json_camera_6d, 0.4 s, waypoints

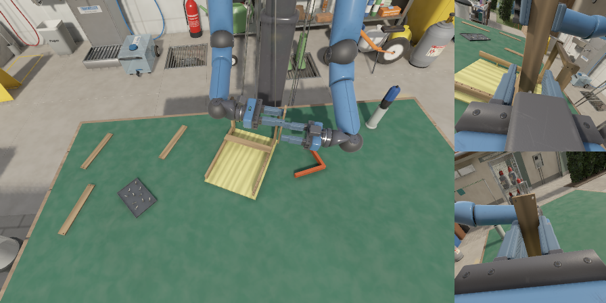R 182 -113 740, 96 17 -20, -24 88 -40, 29. L 212 -73 811, -96 -18 20, 24 -88 40, 44. Base. Camera 802, -6 -58 -81
{"right": {"position": [0.182, -0.113, 0.740], "rotation": [-0.103, -0.433, -0.895, -0.241, 0.884, -0.400], "gripper": 0.029}, "left": {"position": [0.212, -0.073, 0.811], "rotation": [-0.103, -0.432, -0.896, 0.243, -0.884, 0.398], "gripper": 0.044}, "base": [0.000, 0.000, 0.000]}

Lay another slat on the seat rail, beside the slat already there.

{"right": {"position": [0.146, -0.100, 0.749], "rotation": [0.139, -0.373, -0.918, -0.283, 0.873, -0.397], "gripper": 0.000}, "left": {"position": [0.262, -0.066, 0.792], "rotation": [-0.219, -0.422, -0.880, 0.176, -0.904, 0.390], "gripper": 0.044}, "base": [0.000, 0.000, 0.000]}
